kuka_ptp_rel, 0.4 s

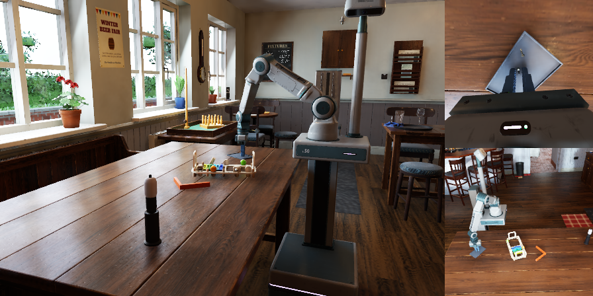R joints 93 51 -20 107 33 28 -54, -90 -464 16, 0 0 -100, 99 15 0, 12. Torso joints 531. Base. Camera 1813 111 444, -92 -34 -19, -35 94 0

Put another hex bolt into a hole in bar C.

PTP_REL {A1 8.01, A2 -5.46, A3 8.27, A4 5.20, A5 2.06, A6 -7.20, A7 -10.96}
GRIP(16.4)
